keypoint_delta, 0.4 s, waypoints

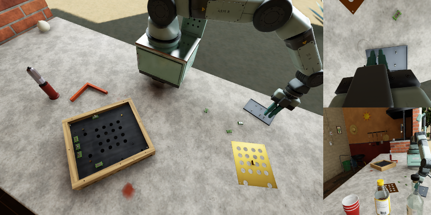R 573 592 368, -23 94 -25, -76 -1 64, 11. Camera 644, 5 84 54, 100 -6 0

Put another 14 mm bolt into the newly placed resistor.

R507506503500500497501501498
